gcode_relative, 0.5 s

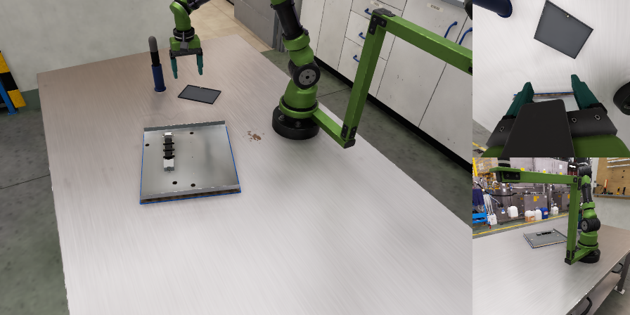R 296 -266 150, 0 0 -100, -99 16 0, 78. Camera 634 802 752, -33 -66 -67, -90 44 0

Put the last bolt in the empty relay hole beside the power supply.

G91 G1 X-49.7 Y-64.2 Z-67.1 A0.3 B0.2 C-23.2 S29.9
